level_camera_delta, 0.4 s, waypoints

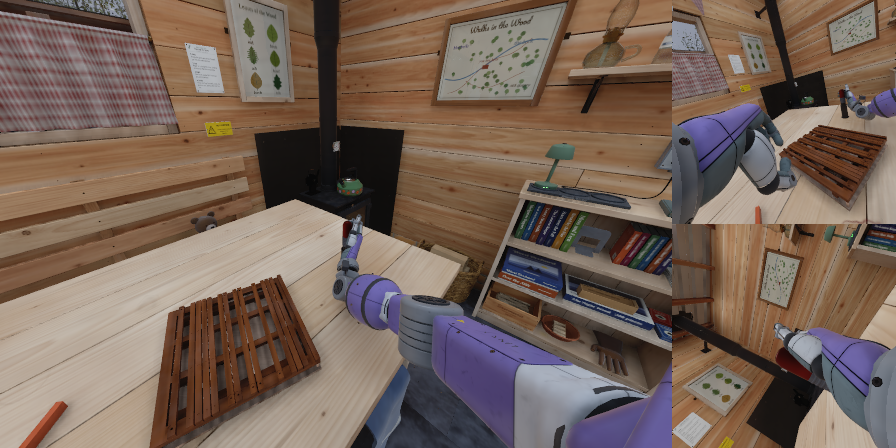R 7 357 658, -58 -37 73, 81 -14 58, 0, tips 64 95 80, 23 80 105, 5 84 111, -13 78 106. L -411 298 106, 36 83 42, 5 43 -90, 11, tips 17 -28 106, 18 -66 107, 7 -44 74, -10 -40 65. Base. Head -28 28. Camera 531, 0 47 88, 100 0 0

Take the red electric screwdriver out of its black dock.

R495498502500500500500t501500500i500497499m500496499r500497499 L500500500500500500501t500500500m500500500r500500499 B500500500 E501500
